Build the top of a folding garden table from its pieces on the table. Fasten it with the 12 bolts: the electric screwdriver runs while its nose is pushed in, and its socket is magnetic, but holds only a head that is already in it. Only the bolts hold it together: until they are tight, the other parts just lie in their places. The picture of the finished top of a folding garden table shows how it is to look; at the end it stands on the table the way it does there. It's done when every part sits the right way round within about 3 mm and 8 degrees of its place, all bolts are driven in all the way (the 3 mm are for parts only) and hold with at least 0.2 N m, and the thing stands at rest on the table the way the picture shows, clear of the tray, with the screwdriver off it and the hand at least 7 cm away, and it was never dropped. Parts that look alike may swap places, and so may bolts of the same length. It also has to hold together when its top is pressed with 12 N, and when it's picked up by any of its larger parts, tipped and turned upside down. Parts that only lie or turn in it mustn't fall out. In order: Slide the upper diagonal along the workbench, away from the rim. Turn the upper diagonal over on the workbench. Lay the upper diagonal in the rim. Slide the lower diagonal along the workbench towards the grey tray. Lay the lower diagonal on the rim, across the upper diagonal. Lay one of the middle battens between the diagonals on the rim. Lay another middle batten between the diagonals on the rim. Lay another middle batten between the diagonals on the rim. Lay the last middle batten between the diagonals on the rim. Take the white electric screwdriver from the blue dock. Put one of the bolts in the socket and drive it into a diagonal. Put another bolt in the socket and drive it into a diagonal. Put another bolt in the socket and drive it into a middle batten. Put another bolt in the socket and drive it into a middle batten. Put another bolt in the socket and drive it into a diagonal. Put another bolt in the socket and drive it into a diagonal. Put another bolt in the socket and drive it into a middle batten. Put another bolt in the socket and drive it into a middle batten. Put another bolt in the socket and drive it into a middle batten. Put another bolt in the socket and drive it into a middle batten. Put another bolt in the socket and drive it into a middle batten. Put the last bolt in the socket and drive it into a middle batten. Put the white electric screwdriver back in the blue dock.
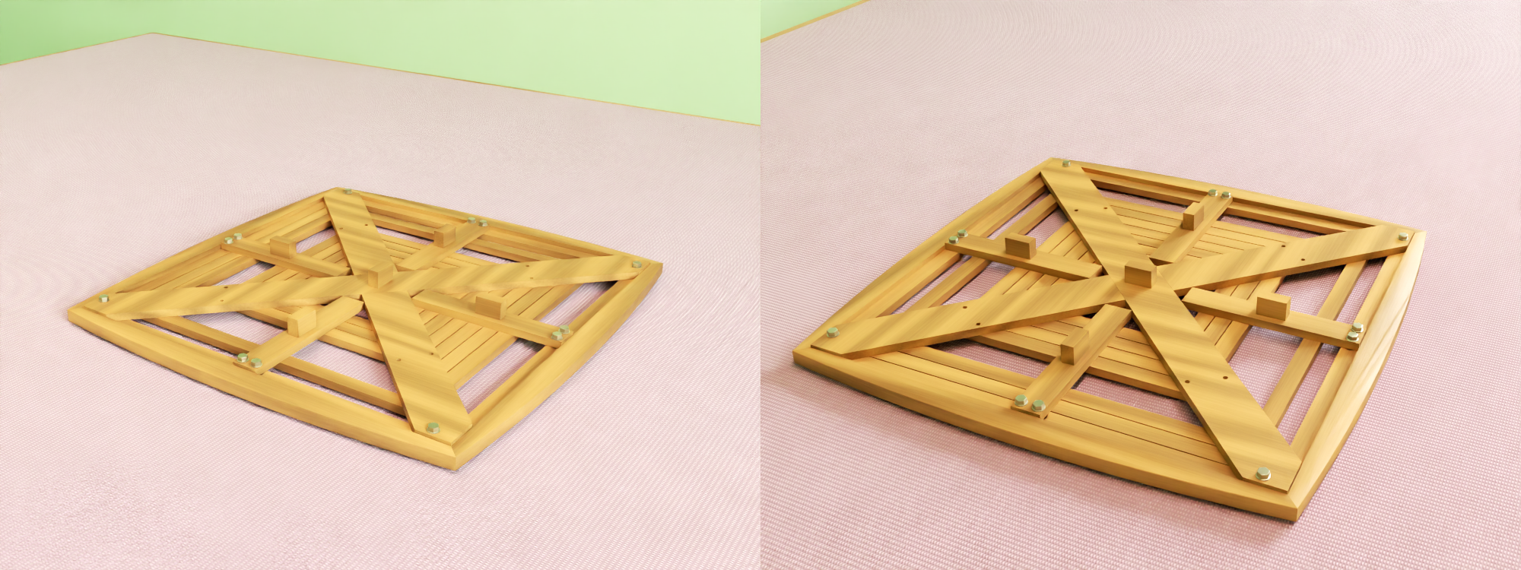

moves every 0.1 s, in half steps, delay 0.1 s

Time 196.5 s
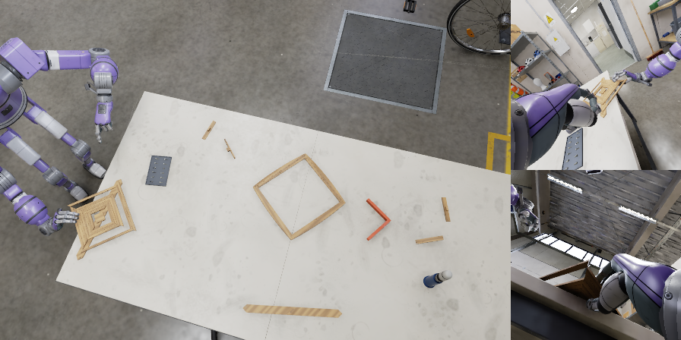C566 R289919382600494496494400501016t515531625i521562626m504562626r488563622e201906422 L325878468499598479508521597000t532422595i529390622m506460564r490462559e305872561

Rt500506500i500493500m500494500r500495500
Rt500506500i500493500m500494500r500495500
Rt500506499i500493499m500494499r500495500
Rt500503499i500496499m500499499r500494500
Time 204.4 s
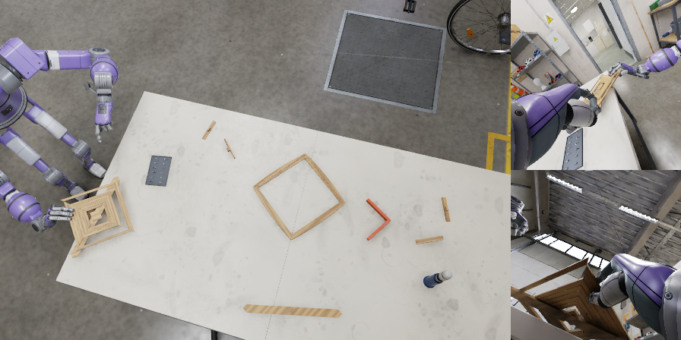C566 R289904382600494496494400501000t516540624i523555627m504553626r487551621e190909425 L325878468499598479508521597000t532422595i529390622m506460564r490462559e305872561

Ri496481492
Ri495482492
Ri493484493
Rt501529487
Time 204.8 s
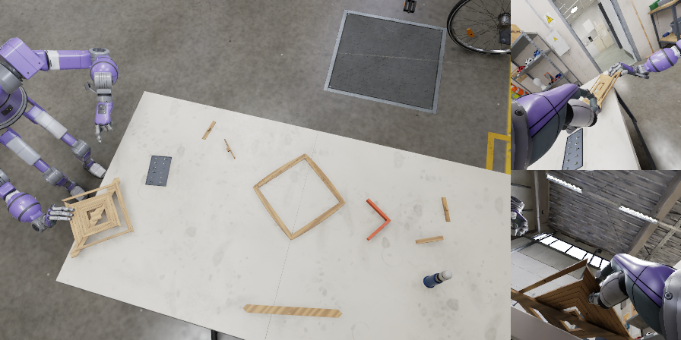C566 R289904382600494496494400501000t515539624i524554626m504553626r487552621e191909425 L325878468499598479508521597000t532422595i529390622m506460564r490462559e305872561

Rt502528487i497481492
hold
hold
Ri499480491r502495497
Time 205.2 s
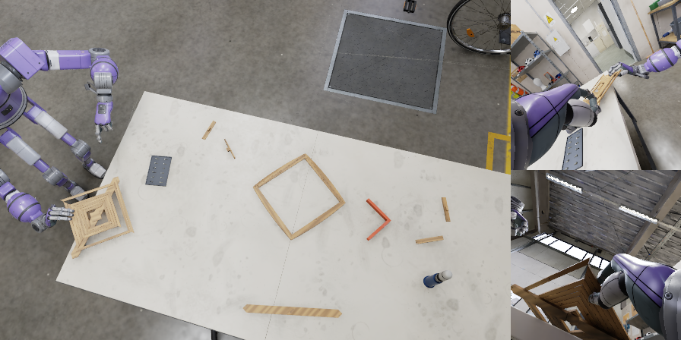C566 R289904382600494496494400501000t515540624i520555627m504553625r487551621e191909425 L325878468499598479508521597000t532422595i529390622m506460564r490462559e305872561

hold
Ri500479491r501496498
Ri502479491r500498499
hold
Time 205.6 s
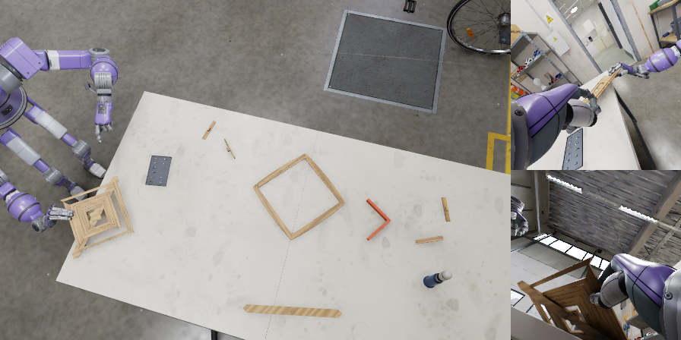C566 R289904382600494496494400501000t515540624i519555626m504553625r488550620e191909425 L325878468499598479508521597000t532422595i529390622m506460564r490462559e305872561

Ri499480491r501496498
Ri499481491
hold
Rr500496498
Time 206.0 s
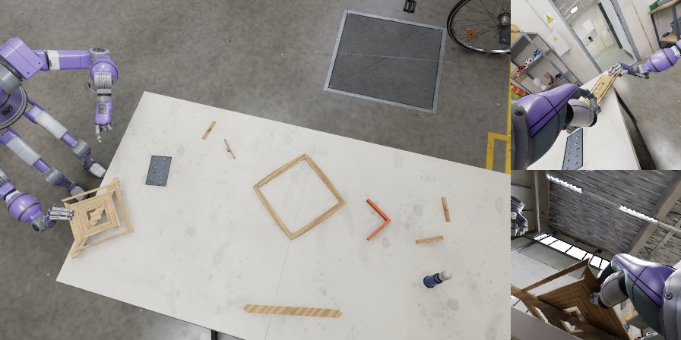C566 R289904382600494496494400501000t514540624i518554626m504553625r488552621e191909425 L325878468499598479508521597000t532422595i529390622m506460564r490462559e305872561

Ri503478490m500495497
hold
hold
Ri499480491m501496498
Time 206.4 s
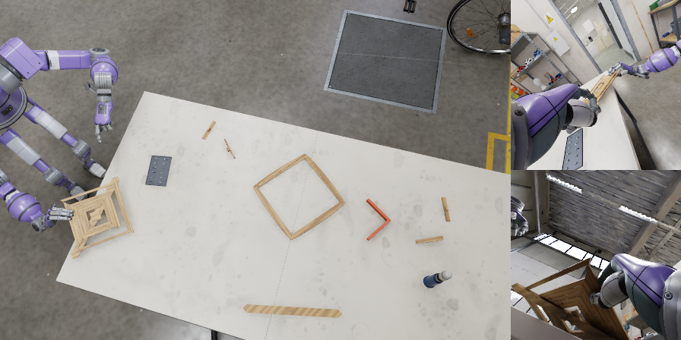C566 R289904382600494496494400501000t515540624i520554626m503553625r488552621e191909425 L325878468499598479508521597000t532422595i529390622m506460564r490462559e305872561

Ri498481492
hold
Ri495483493m500495498
Ri492487494
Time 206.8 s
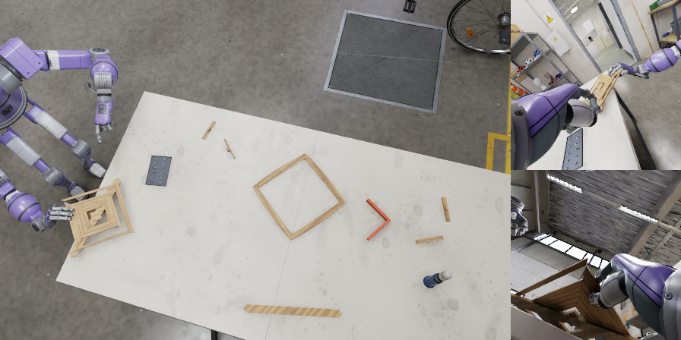C566 R289904382600494496494400501000t516539625i528552626m504554625r487554622e191909425 L325878468499598479508521597000t532422595i529390622m506460564r490462559e305872561

Rt502529487i492486494
Rt503528487i495483492r501493497
Ri497481491m501494497
Ri498480491
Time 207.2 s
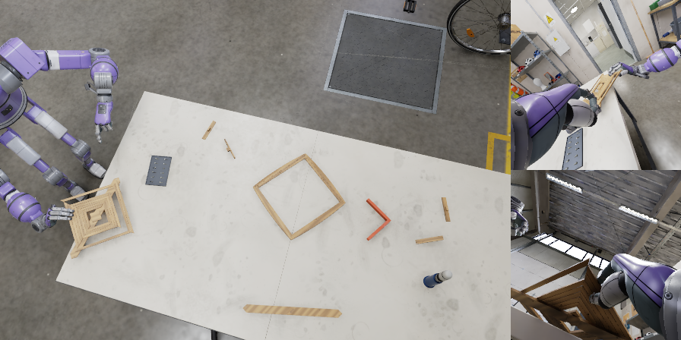C566 R289904382600494496494400501000t514540624i521555626m503554626r487553621e191909425 L325878468499598479508521597000t532422595i529390622m506460564r490462559e305872561

Rt504528487i496481492
Ri493484493
hold
Ri493483492
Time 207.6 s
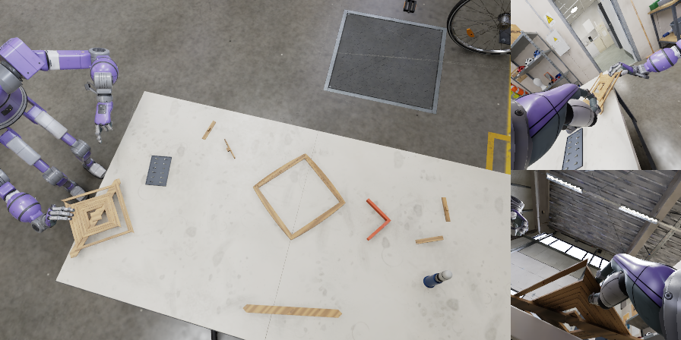C566 R289904382600494496494400501000t515539625i526553626m504554626r487554622e191909425 L325878468499598479508521597000t532422595i529390622m506460564r490462559e305872561

hold
R500498500499500497500
Rt504529487i493482492
hold
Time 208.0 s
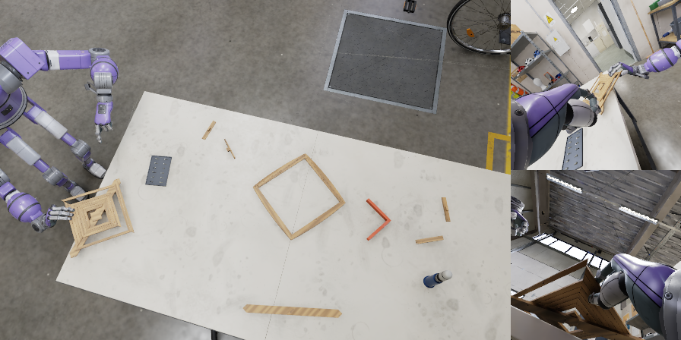C566 R289904382600493496493400501000t515539624i525553626m504554626r487554622e191909425 L325878468499598479508521597000t532422595i529390622m506460564r490462559e305872561

Ri495481491
hold
Ri502479490r501498499
Rt503527487
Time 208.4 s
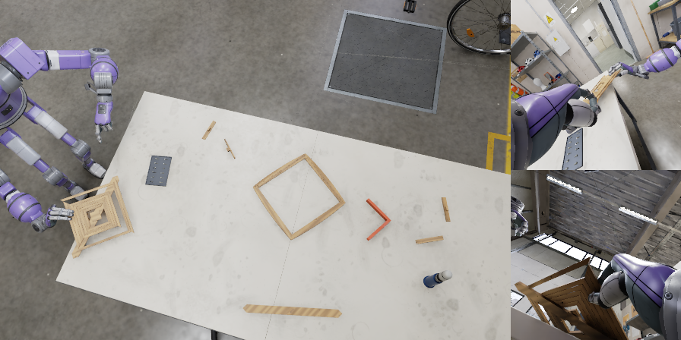C566 R289904382600493496493400501000t516540624i519555626m504553625r488550620e191909425 L325878468499598479508521597000t532422595i529390622m506460564r490462559e305872561

hold
Ri500479491r500498499
hold
Rt502527487
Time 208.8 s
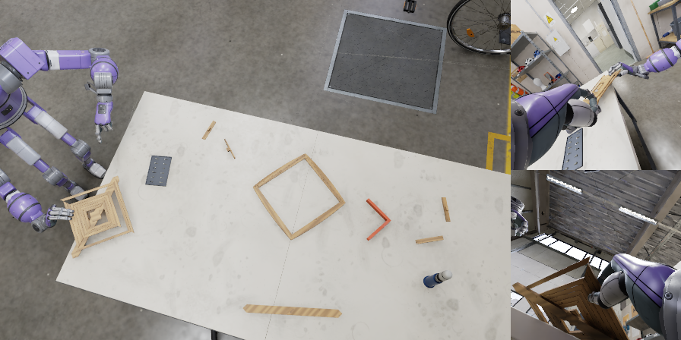C566 R289904382600493496493400501000t516540624i519555626m504553625r488551620e191909425 L325878468499598479508521597000t532422595i529390622m506460564r490462559e305872561

Ri500478490
hold
Rt501526488
hold
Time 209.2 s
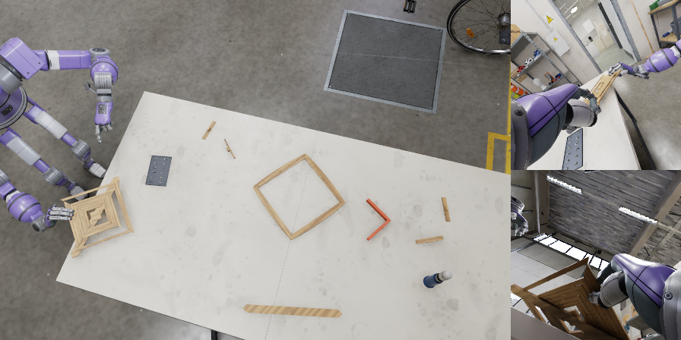C566 R289904382600493496493400501000t517540624i522554626m504553625r488552621e191909425 L325878468499598479508521597000t532422595i529390622m506460564r490462559e305872561

hold
hold
hold
hold
hold
hold
Rt500527487
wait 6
Rr501497499
Rt499527487
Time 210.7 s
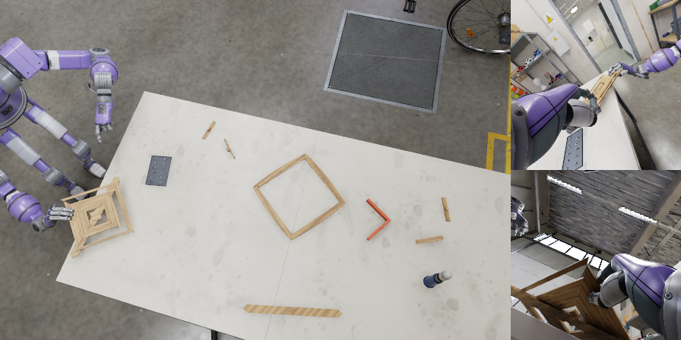C566 R289904382600493496493400501000t517540624i522554626m504553625r488552621e191909425 L325878468499598479508521597000t532422595i529390622m506460564r490462559e305872561

Rm500494497
Rt499527488
hold
hold
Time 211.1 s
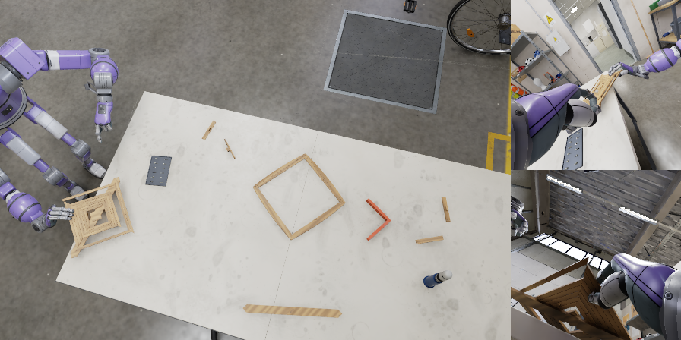C566 R289904382600493496493400501000t516540624i522554626m504553625r488553621e191909425 L325878468499598479508521597000t532422595i529390622m506460564r490462559e305872561

hold
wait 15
Ri497479490
Rr500497499
hold
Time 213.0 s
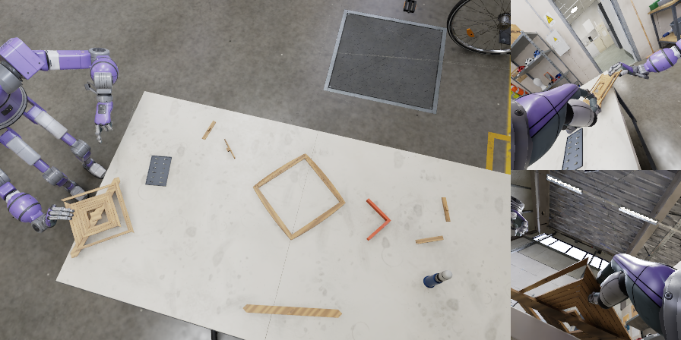C566 R289904382600493496493400501000t516539624i522554626m504553625r488553621e191909425 L325878468499598479508521597000t532422595i529390622m506460564r490462559e305872561

hold
Rr500496498
hold
hold
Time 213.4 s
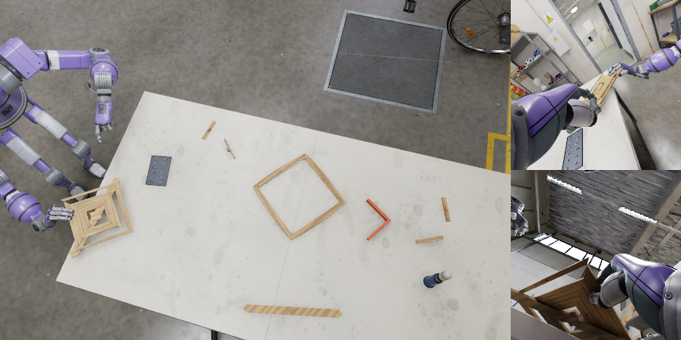C566 R289904382600493496493400501000t516540624i521554626m504553625r488553621e191909425 L325878468499598479508521597000t532422595i529390622m506460564r490462559e305872561

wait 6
Ri498478490
hold
Rr501497499
hold
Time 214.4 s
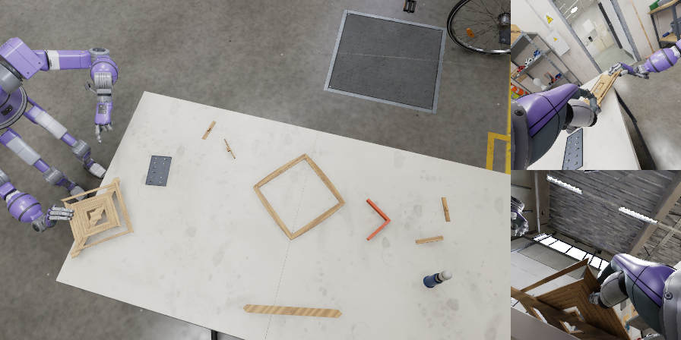C566 R289904382600493496493400501000t515539624i520554626m504553625r487552621e191909425 L325878468499598479508521597000t532422595i529390622m506460564r490462559e305872561

hold
hold
Rt500527488
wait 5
Rt499527488
hold
hold
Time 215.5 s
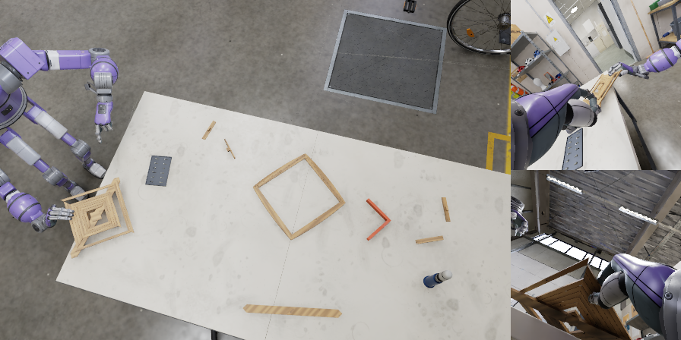C566 R289904382600493496493400501000t515539625i520554626m504553625r488553621e191909425 L325878468499598479508521597000t532422595i529390622m506460564r490462559e305872561

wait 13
Rr500497499
hold
Rt500527488
hold
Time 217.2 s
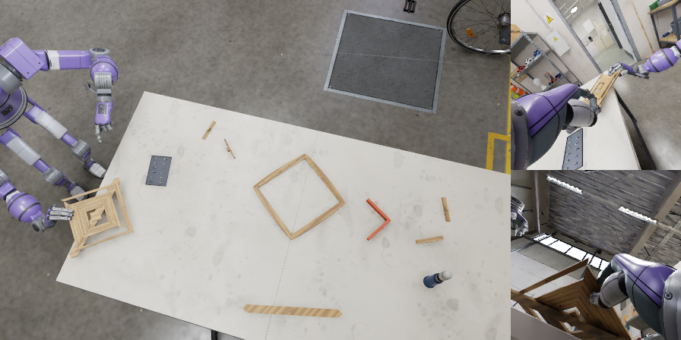C566 R289904382600493496493400501000t515539625i520554626m504553625r487553622e191909425 L325878468499598479508521597000t532422595i529390622m506460564r490462559e305872561

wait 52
Rt500526488
hold
hold
hold
hold
hold
hold
hold
hold
hold
hold
hold
hold
hold
hold
hold
hold
hold
hold
hold
hold
hold
hold
hold
hold
hold
hold
Ri499478489
hold
hold
Ri498480490
hold
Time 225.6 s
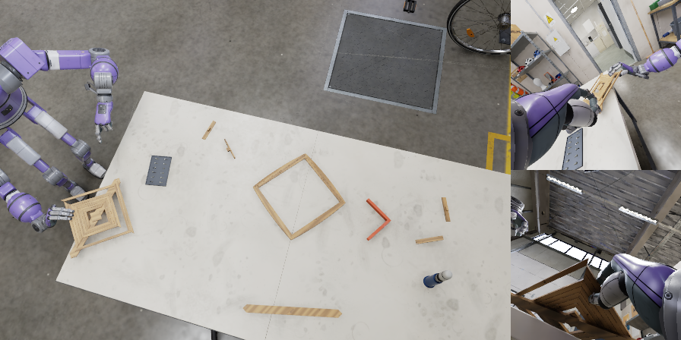C566 R289904382600493496493400501000t515539625i521553626m504553625r487553622e191909425 L325878468499598479508521597000t532422595i529390622m506460564r490462559e305872561

hold
Ri497481491r501495498
hold
hold
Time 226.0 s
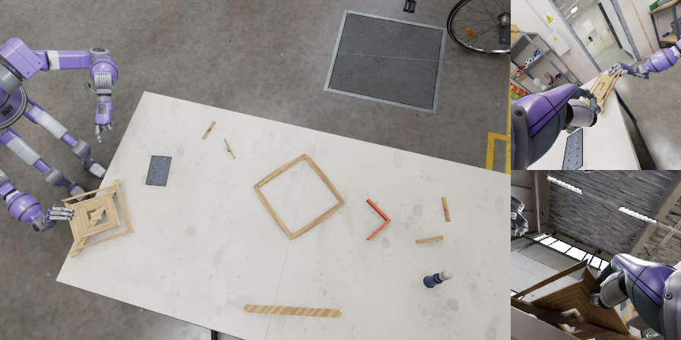C566 R289904382600493496493400501000t515538625i522552626m504553625r487554622e191909425 L325878468499598479508521597000t532422595i529390622m506460564r490462559e305872561

Ri499480490
Ri499479490
hold
hold
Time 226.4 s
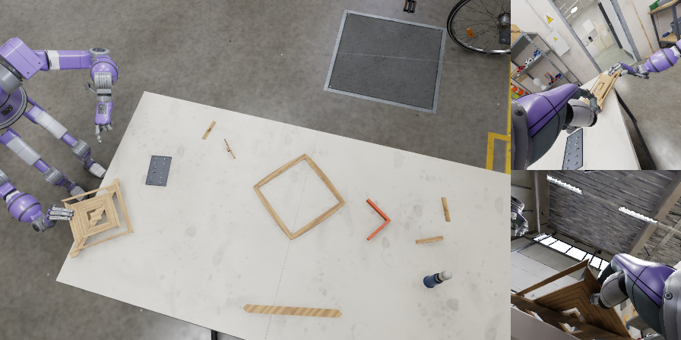C566 R289904382600493496493400501000t514539624i521553626m504553625r487553622e191909425 L325878468499598479508521597000t532422595i529390622m506460564r490462559e305872561

Ri498480490
Rt501527489
Ri498480491
Rt502527488i497481491
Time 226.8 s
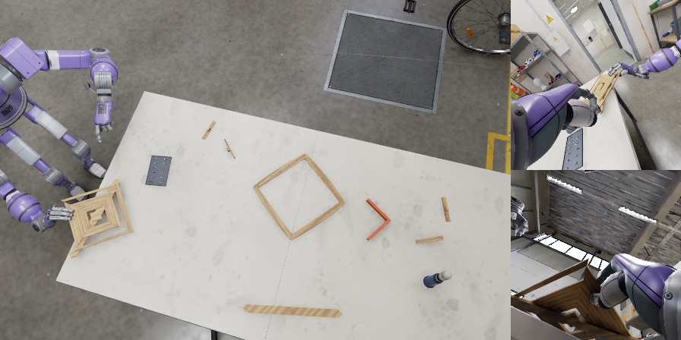C566 R289904382600493496493400501000t514538625i522552626m504553625r487554622e191909425 L325878468499598479508521597000t532422595i529390622m506460564r490462559e305872561

hold
Ri498480490
Ri497481491
hold
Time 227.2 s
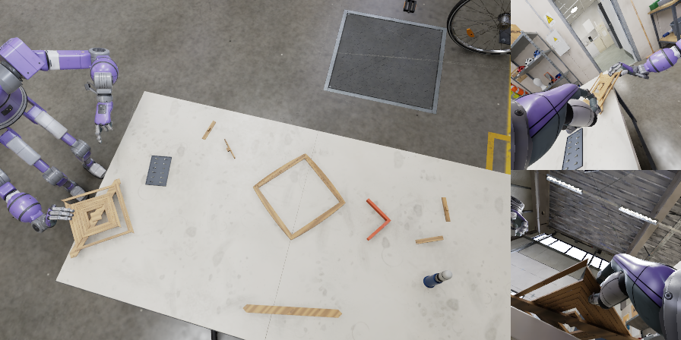C566 R289904382600493496493400501000t515538625i522553626m504553625r488553622e191909425 L325878468499598479508521597000t532422595i529390622m506460564r490462559e305872561

Ri498480490
Ri499479490
hold
hold
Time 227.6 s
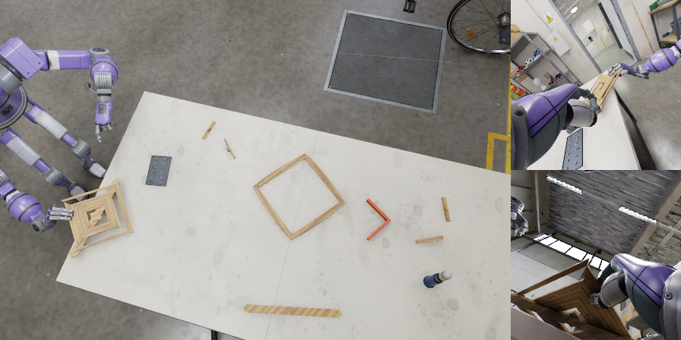C566 R289904382600493496493400501000t514539625i521553626m504553625r488553622e191909425 L325878468499598479508521597000t532422595i529390622m506460564r490462559e305872561

Ri497481491
Rt502527488
hold
Rm501495497
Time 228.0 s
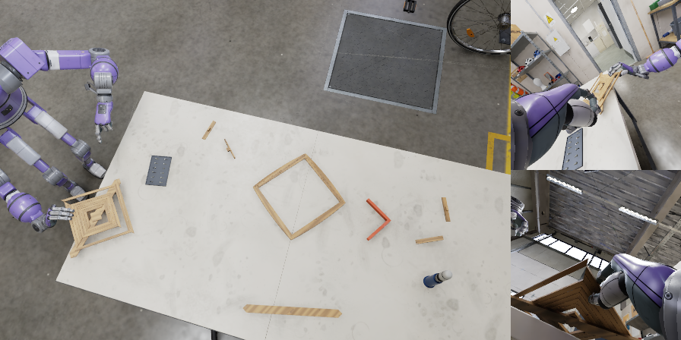C566 R289904382600493496493400501000t515538625i524552626m504553625r488554622e191909425 L325878468499598479508521597000t532422595i529390622m506460564r490462559e305872561

Rt502527488
Ri495482491r500494497
hold
Rr501494497
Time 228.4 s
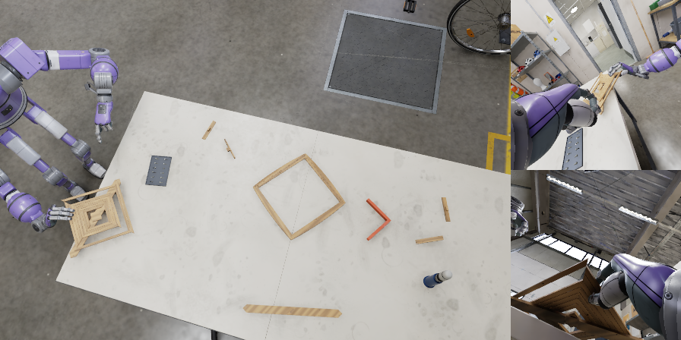C566 R289904382600493496493400501000t515538625i524552626m504553625r487553622e191909425 L325878468499598479508521597000t532422595i529390622m506460564r490462559e305872561

Rt503527488i495481491
hold
hold
Rr501495498
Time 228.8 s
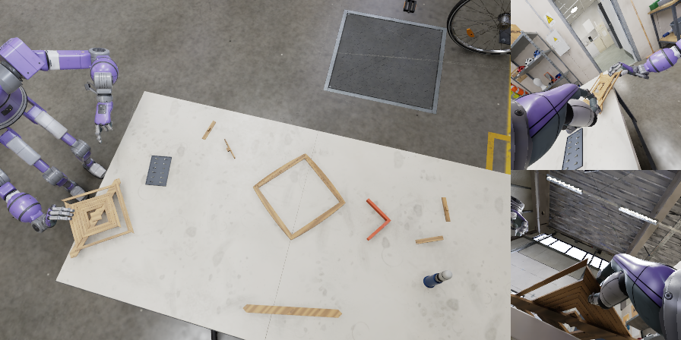C566 R289904382600493496493400501000t515539625i523553626m504553625r487553622e191909425 L325878468499598479508521597000t532422595i529390622m506460564r490462559e305872561

hold
Ri496480490
hold
hold
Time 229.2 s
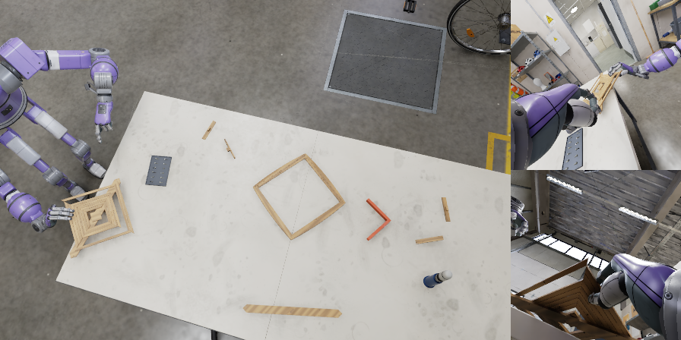C566 R289904382600493496493400501000t515539625i521553626m504553625r488553622e191909425 L325878468499598479508521597000t532422595i529390622m506460564r490462559e305872561

Ri498479490
Rm500495498
hold
hold
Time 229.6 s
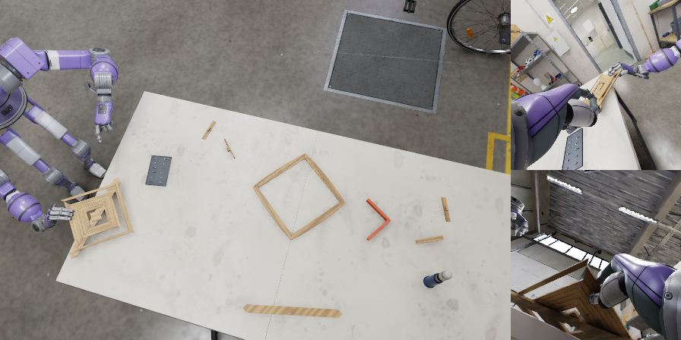C566 R289904382600493496493400501000t515539625i522553626m504553625r488553622e191909425 L325878468499598479508521597000t532422595i529390622m506460564r490462559e305872561

hold
hold
hold
Rt504527488
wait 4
Rr500495497
hold
hold
Rr501496498
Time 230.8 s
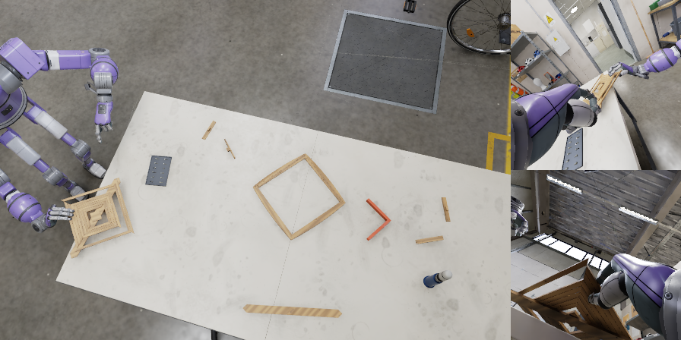C566 R289904382600493496493400501000t515539625i522553626m504553625r487553621e191909425 L325878468499598479508521597000t532422595i529390622m506460564r490462559e305872561

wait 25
R502500501502502501500
R506498501503506499500
R510492498507508499500
R512484494511508501500
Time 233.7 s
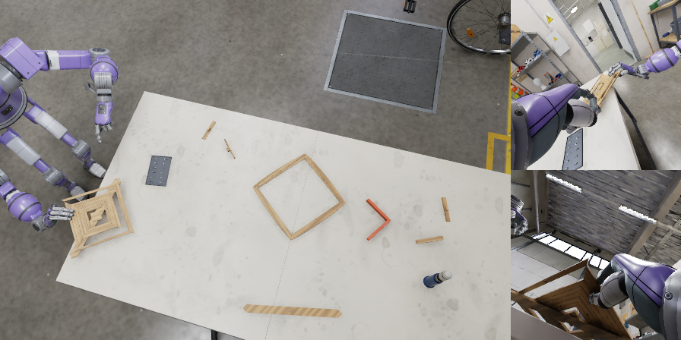C566 R290904382600493493493400500000t515539625i522553626m504553625r487553621e191909427 L325878468499598479508521597000t532422595i529390622m506460564r490462559e305872561

R510474489515506505500
R511466485522506506500
R511458481525506508500
R512454479527504508500
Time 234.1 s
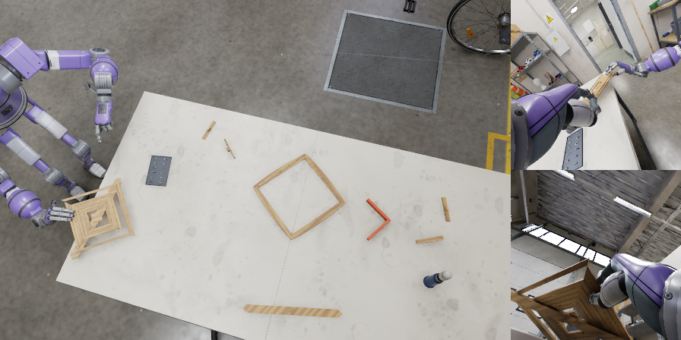C566 R292900380599497489496401490000t515539625i522553626m504553625r487553621e190910429 L325878468499598479508521597000t532422595i529390622m506460564r490462559e305872561

R512456479526504510500i497478489
R513454477526504510500
R514456476526504510500
R513454473526502510500
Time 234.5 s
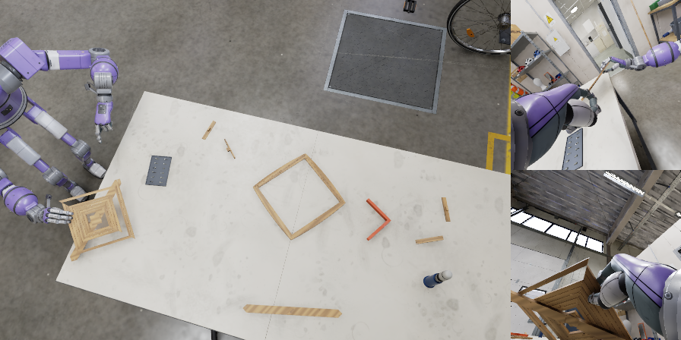C566 R295891375599507487503404471000t515539625i522553626m504553625r487553621e187910428 L325878468499598479508521597000t532422595i529390622m506460564r490462559e305872561

R514456471526502510500
R513458468526504510500t504527488
R515460469526504510500
R516460470526504510500
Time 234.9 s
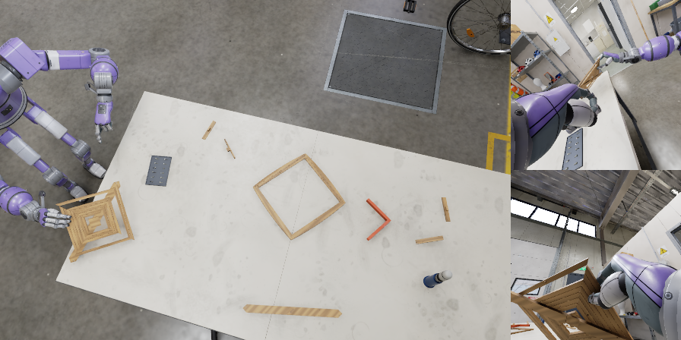C566 R298881368597519488511414451000t515539625i522553626m504553625r487552621e186907420 L325878468499598479508521597000t532422595i529390622m506460564r490462559e305872561

R516464470525504512500r501497498
R516466470525504512500
R517466468527504513500
R516468470525504512500r500498499e512464448
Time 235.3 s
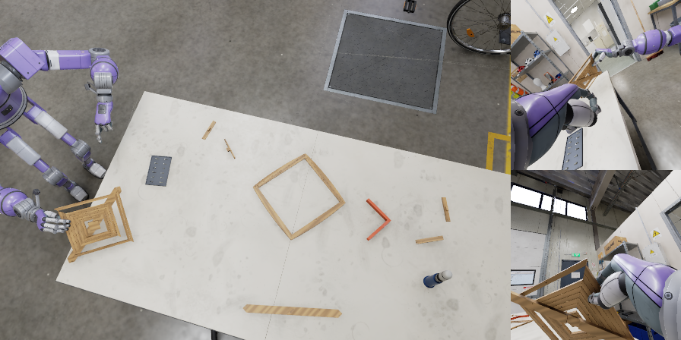C566 R301875363595528490516424437000t515539625i522553626m504553625r488553621e187903413 L325878468499598479508521597000t532422595i529390622m506460564r490462559e305872561

R516470470525504512500
R516474470525506512500
R516476470527506513500
R516478472525506512500
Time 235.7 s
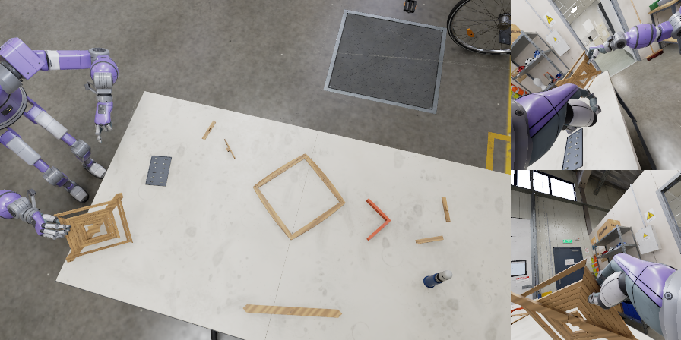C566 R305870357592538493520439423000t515539625i522553626m504553625r488553621e191895403 L325878468499598479508521597000t532422595i529390622m506460564r490462559e305872561

R515480474526508510500
R514482476526508510500
R512484479524508509500
R510488478523508511500
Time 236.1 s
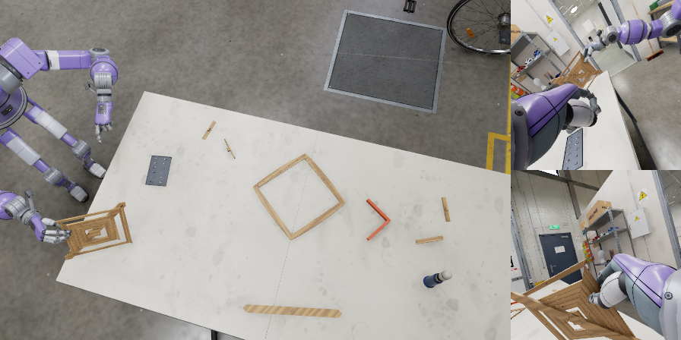C566 R308866351588548497520459411000t515539625i522553626m504553625r488553621e199888396 L325878468499598479508521597000t532422595i529390622m506460564r490462559e305872561

R507494481520508509500
R506496483519508507500
R503498488513506504500
R503498493512504503500
